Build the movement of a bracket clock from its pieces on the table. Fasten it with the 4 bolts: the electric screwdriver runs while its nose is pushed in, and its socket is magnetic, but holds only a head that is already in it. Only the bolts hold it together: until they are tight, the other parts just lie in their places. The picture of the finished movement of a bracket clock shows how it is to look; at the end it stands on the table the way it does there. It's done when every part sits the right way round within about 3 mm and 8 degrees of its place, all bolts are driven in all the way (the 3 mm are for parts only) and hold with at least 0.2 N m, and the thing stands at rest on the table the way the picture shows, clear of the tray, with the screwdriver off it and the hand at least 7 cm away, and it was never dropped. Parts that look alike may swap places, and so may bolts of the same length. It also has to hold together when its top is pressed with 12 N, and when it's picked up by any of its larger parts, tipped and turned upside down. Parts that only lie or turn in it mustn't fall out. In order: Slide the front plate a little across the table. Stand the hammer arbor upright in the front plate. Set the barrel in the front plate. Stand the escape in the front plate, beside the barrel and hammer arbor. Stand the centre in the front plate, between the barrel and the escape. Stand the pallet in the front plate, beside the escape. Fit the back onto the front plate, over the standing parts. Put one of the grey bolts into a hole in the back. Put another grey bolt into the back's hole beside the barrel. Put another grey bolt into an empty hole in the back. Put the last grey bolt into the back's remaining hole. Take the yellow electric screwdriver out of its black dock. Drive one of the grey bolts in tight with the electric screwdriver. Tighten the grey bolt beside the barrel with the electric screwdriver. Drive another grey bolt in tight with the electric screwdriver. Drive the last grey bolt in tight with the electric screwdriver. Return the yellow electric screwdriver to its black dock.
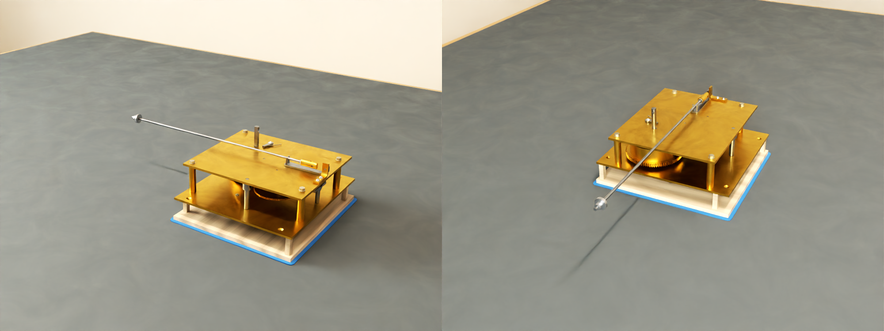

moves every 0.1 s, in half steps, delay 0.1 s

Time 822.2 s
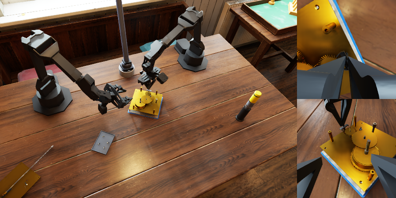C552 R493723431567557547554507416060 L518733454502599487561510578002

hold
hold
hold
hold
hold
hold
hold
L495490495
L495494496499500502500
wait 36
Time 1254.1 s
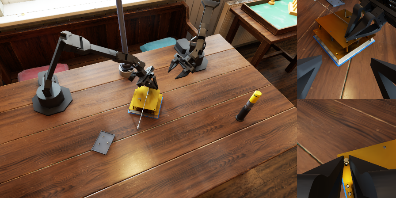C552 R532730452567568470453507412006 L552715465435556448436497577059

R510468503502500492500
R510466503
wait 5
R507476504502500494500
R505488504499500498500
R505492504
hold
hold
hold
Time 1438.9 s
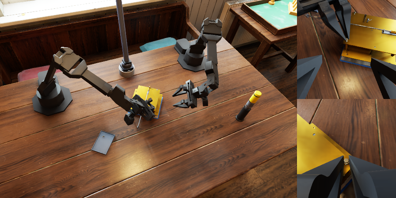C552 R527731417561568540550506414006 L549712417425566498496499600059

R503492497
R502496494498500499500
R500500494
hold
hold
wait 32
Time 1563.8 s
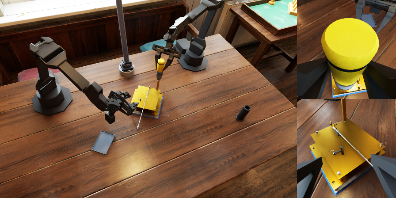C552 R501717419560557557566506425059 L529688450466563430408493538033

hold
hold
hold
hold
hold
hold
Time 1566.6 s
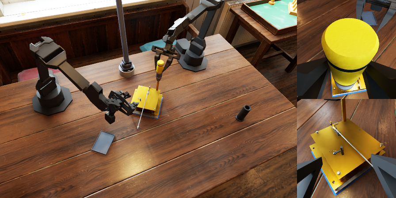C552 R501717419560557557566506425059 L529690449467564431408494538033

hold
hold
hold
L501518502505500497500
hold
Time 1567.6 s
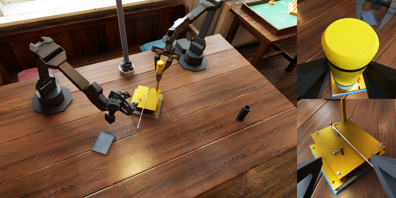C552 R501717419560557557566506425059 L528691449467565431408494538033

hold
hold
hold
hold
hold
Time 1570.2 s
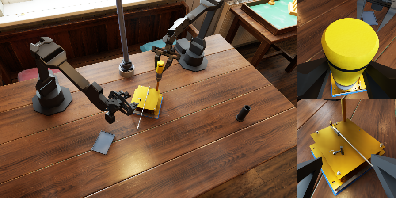C552 R501717419560557557566506425059 L529691449467565431408493538033

hold
hold
hold
hold
hold
hold
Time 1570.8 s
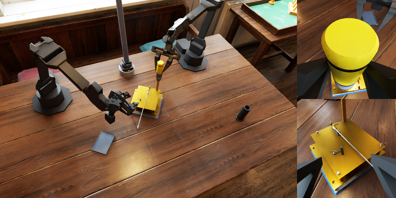C552 R501717419560557557566506425059 L529691449467565431408493538033

hold
hold
hold
hold
hold
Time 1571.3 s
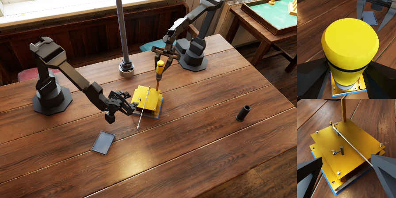C552 R501717419560557557566506425059 L529691449467565431408493538033

hold
hold
hold
hold
hold
hold
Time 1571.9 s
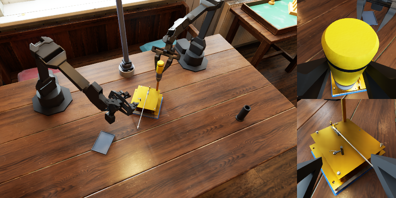C552 R501717419560557557566506425059 L529691449467565431408493538033

hold
R499482498 L501510504
R483480487497504495500 L499484502500500500500
R462478474497506495500 L500456500497500503500
R438476455498512493500 L502428499494500507500
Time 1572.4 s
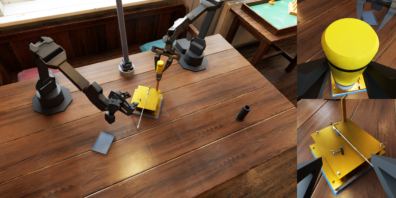C552 R500717419559557557565507425059 L529691449467565431408493538033

R426474446498514493500 L499408496491502508500
R425478449498514493500 L481394480491506508500
R432480460499514496500 L459394463491510508500
R445482474499510496500 L435412442494514507500
R457482482499508496500 L415440426496520505500
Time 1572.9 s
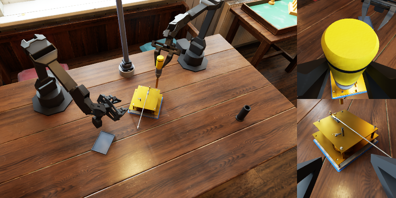C552 R487717410564557551559506420059 L526680447465564432409494541033

R474482490 L405452417494522507500
L402456414493524509500
R496484499 L403460416491524510500
R500486500 L408466422488524511500
R501486498499500498500 L424478432488520511500
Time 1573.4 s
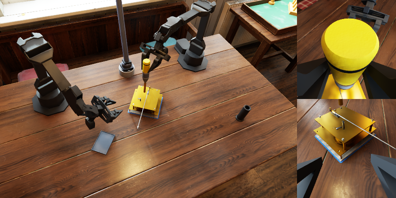C552 R482717408566557549556506418059 L509675432455563437417494555033

R501486498499502498500 L441488444488516511500
L467494463
L487492482491504510500
L498482493
hold
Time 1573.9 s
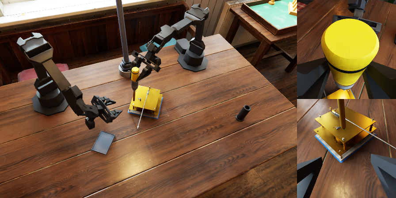C552 R481717408566557549556507418059 L498679422446560441423494564033

L502468501
L501460502
L501460502492500506500
hold
hold
hold
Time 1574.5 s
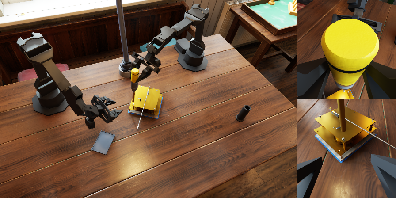C552 R481717408566557549556507418059 L498680422446560441423494564033

L501460502
hold
hold
hold
hold
hold
hold
hold
hold
hold
hold
hold
hold
hold
hold
hold
hold
hold
hold
hold
hold
hold
hold
L501458502
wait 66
L499466502495500505500
L498484501495500503500
L496502501498502501500
L494512500
L491510502499502502500
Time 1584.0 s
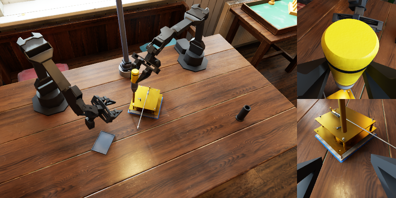C552 R481717408566557549556507417059 L498681422446560441423494564033

L494496500
L495478503
L497460503494500507500
L498448506492500506500
L498446506491500508500
hold
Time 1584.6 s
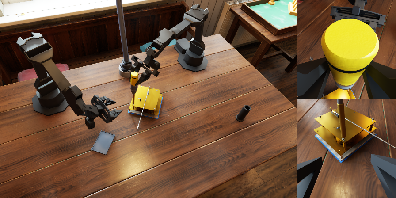C552 R481717408566557549556507417059 L497686422447562442423494564033

L499444504
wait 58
L499458502492500506500
L499474498495500505500
L497486497497500503500
L495494495
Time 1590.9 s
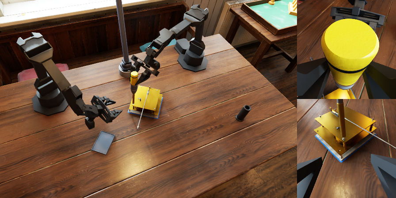C552 R481717408566557549556507417059 L497685422447561442423494564033

L495496495498500501500
hold
hold
hold
hold
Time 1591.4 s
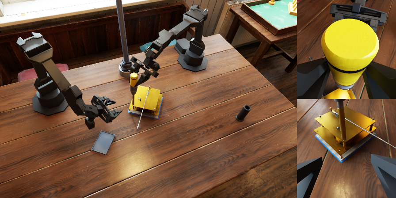C552 R481717408566557549556507417059 L497687422447562442423494564033

hold
hold
hold
hold
hold
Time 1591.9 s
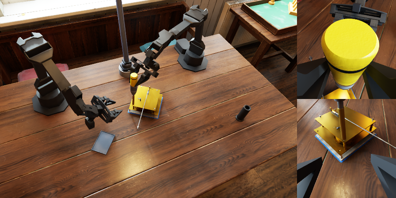C552 R481717408566557549556507417059 L497687422447562442423494564033

hold
hold
hold
hold
hold
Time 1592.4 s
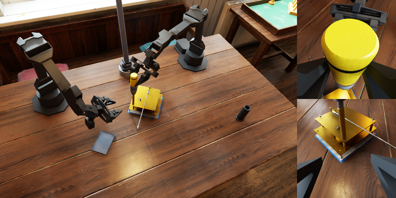C552 R481717408566557549556507417059 L497687422447562442423494564033

hold
hold
hold
hold
hold
hold
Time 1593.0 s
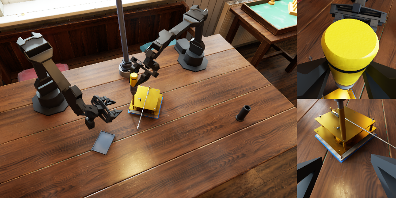C552 R481717408566557549556507417059 L497687422447562442423494564033

hold
hold
hold
hold
hold
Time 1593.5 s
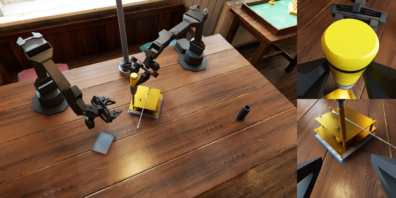C552 R481717408566557549556507417059 L497687422447562442423494564033

hold
hold
hold
hold
hold
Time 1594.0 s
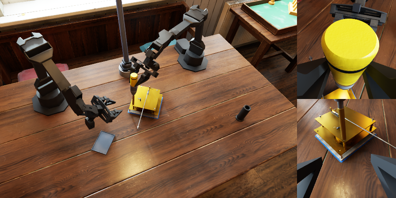C552 R481717408566557549556507417059 L497687422447562442423494564033

hold
hold
hold
hold
hold
hold
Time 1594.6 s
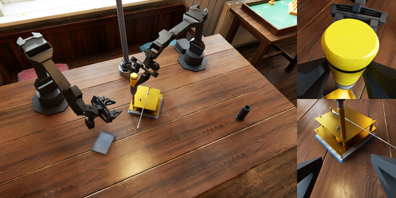C552 R481717408566557549556507417059 L497687422447562442423494564033

hold
hold
hold
hold
hold
hold
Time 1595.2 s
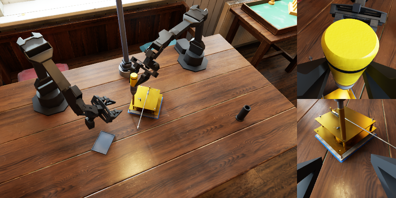C552 R481717408566557549556507417059 L497687422447562442423494564033

hold
hold
hold
hold
hold
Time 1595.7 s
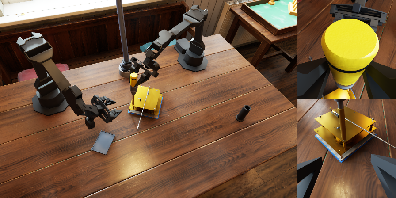C552 R481717408566557549556507417059 L497687422447562442423494564033

hold
hold
hold
hold
hold
hold
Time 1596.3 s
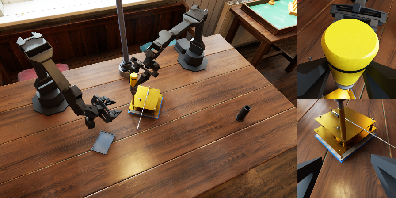C552 R481717408566557549556507417059 L497687422447562442423494564033

hold
hold
hold
hold
hold
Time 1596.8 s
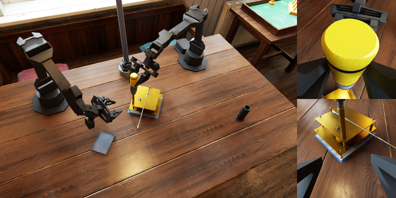C552 R481717408566557549556507417059 L497687422447562442423494564033

hold
hold
hold
hold
hold
hold
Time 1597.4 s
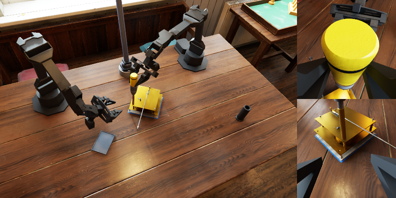C552 R481717408566557549556507417059 L497687422447562442423494564033

hold
hold
hold
hold
hold
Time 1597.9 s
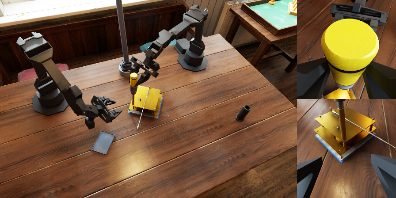C552 R481717408566557549556507417059 L497687422447562442423494564033

L500472500495500505500
L503442505491500508500
L506418508487500511500
L505414510486500513500
L506416508
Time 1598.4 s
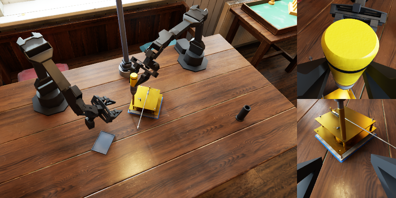C552 R481717408566557549556507417059 L497687422447562442423494564033

L502434507489500509500
L501452504
L501458502494500507500
hold
hold
